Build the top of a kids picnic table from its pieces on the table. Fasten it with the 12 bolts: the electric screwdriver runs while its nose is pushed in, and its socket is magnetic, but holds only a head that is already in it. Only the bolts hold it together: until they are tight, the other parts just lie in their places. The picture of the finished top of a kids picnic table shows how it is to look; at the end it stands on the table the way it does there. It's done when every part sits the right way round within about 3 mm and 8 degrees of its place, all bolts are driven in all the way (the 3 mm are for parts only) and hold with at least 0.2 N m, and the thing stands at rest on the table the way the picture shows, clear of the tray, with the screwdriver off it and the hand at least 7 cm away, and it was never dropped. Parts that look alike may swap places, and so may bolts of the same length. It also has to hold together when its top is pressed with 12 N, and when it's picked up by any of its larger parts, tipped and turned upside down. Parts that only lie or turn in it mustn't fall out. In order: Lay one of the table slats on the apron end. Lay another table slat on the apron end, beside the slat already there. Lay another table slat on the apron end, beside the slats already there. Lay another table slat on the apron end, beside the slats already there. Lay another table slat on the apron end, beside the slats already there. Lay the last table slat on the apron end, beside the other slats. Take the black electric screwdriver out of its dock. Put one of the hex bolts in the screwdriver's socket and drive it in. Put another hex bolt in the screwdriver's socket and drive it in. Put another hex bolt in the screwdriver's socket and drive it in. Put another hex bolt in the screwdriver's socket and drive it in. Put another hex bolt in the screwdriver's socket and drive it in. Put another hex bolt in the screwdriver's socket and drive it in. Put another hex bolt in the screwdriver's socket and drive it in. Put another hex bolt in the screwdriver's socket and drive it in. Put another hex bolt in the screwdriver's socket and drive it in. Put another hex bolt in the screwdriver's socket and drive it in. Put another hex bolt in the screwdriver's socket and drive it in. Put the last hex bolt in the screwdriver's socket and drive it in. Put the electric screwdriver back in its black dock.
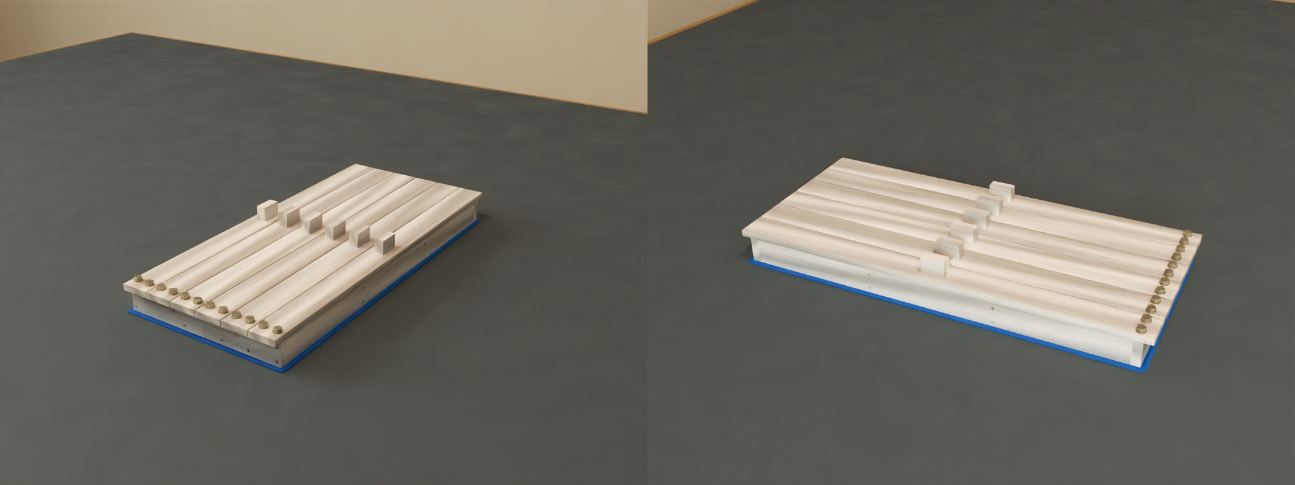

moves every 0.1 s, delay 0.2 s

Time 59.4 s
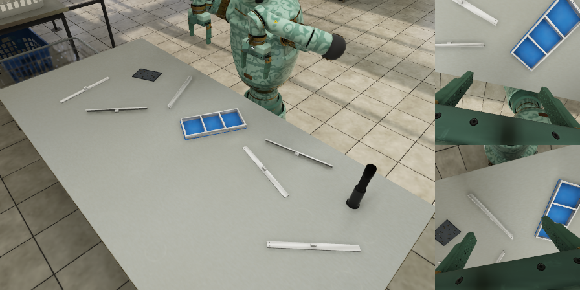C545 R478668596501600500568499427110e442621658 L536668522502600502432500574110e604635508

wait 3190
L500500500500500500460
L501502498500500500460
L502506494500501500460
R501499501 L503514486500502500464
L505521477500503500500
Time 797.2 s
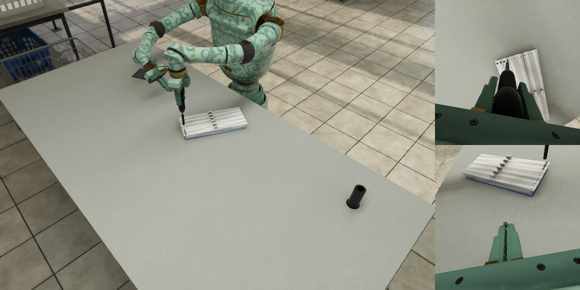C545 R438724573563560451439499421002e414686671 L459698514503600499527500596034e526654539

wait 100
L500497501
L500494503500501500500
L498491509500502500500
L494488518500504500500
L490485528500507500500
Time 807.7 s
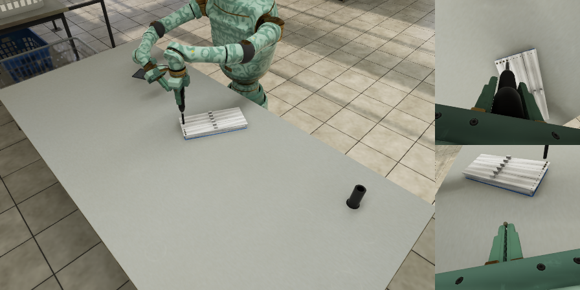C545 R438724573563560451439499421002e414686671 L459697515503600499528500596034e526654539

L487485538500510500500
L485485543500511500500
L485486545500511500500
L484485548500512500500
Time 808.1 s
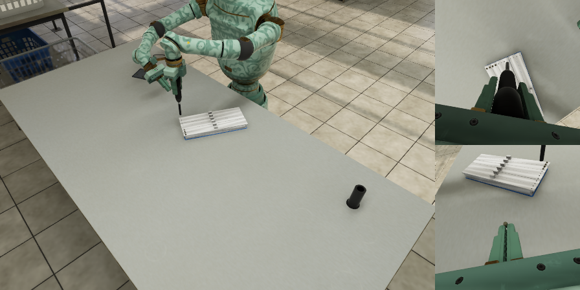C545 R438724573563560451439499421002e414686671 L454692528503600498538500592034e525651540

L484484548500512500500
L484484549500512500500
L485485549501512500500
L486486547501512500500
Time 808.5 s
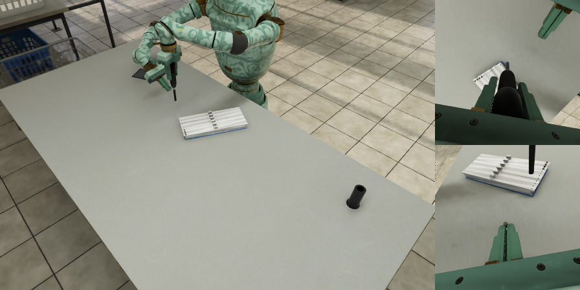C545 R438724573563560451439499421002e414686671 L448686548503600498554501584034e519647545

L486488544500511500500
L488492537500509500500
L491497527500506500500
L495501516500504501500
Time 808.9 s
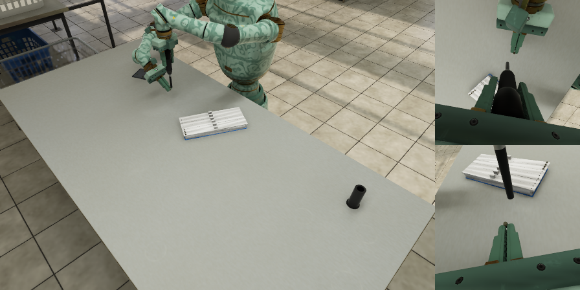C545 R438724573563560451439499421002e414686671 L441681567503600497567500574034e511643553

L498503507
L500503502
hold
hold
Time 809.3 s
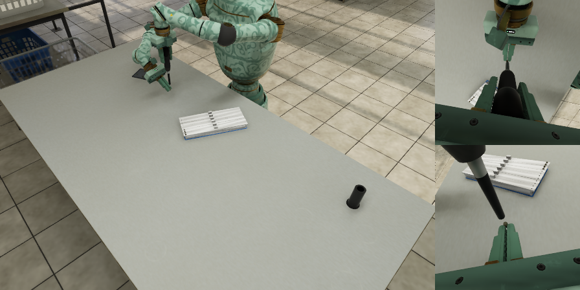C545 R438724573563560451439499421002e414686671 L439682573502600497571501570034e508644556

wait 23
L500500501
L500503501
L501505500
L501505500
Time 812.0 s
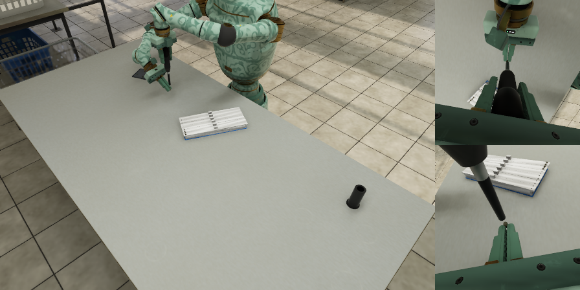C545 R438724573563560451439499421002e414686671 L439683573502600497571501571034e508644556

L500504500
L500503501
L501502501
L501501501
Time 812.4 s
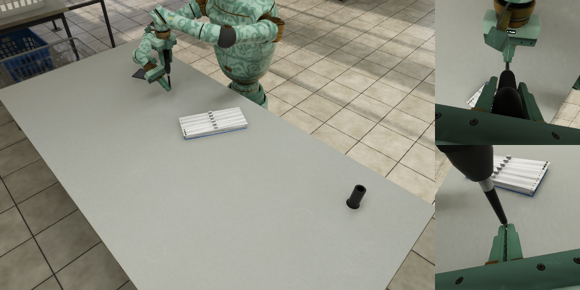C545 R438724573563560451439499421002e414686671 L439685573502600497571501571034e508646556

L501501501
hold
L501500500
L501500500
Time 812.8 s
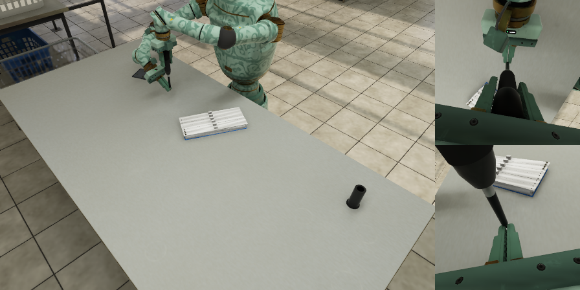C545 R438724573563560451439499421002e414686671 L439687573502600497571501571034e508646555

R501498500
L500500501
hold
hold
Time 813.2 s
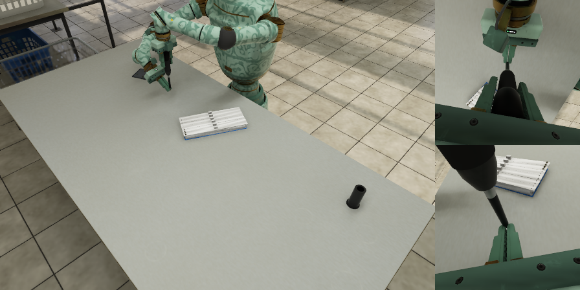C545 R438724573563561451439499421002e414686671 L439687573502600497571501571034e508647555

hold
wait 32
R500499500499500500514
R500499500499500500507
hold
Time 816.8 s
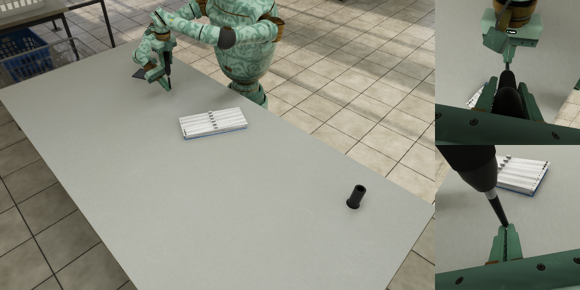C545 R438724573563561451439499421002e414686671 L439687573502600497571501571034e507647556

R501500501
hold
R499499502 L501497500
R497497503 L501495500
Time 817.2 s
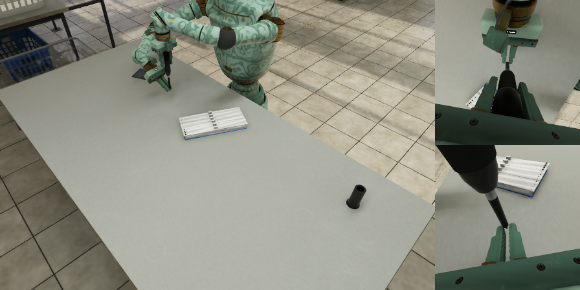C545 R438724573563560451439499421008e414686671 L439688573502600497571501571034e508647555

R494495506501502501500 L502494497
R491494511503505502500 L504494492
R486497518506510505500 L507496483
R482501525509516509500 L510499474
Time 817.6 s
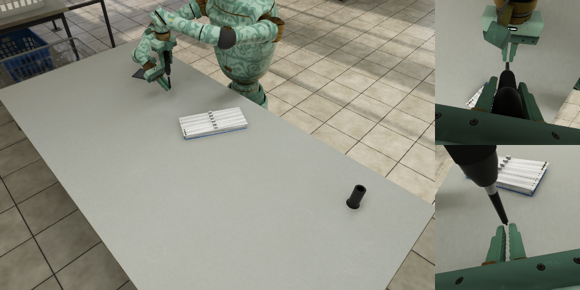C545 R436722574561561450438499422008e412685674 L439686572502600497571501571034e508646555

R480504531513521511500 L514503466
R478506537516525512500 L517506458
R479509540519528512500 L519509454
R479510542520528510500 L519510454
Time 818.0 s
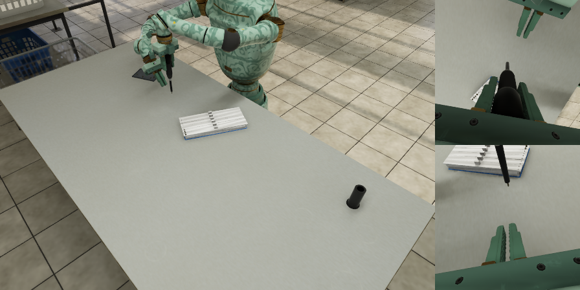C545 R429723584543573448423500437008e409681684 L443687562502600497571501571034e513647550

R479510543522529508500 L519510454
R480510544523529506500 L518509455
R482509544523528504500 L516508456
R483508546524528501500 L515507457
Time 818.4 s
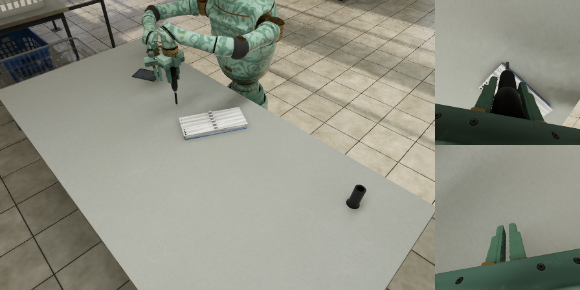C545 R419728604509593463402501479008e406671695 L451692540502600497571500571034e523653541

R485507546524528498500 L513508462
R485507546524529496500 L512510467
R486507546523529494500 L509511477
R487506546522529491500 L505511488
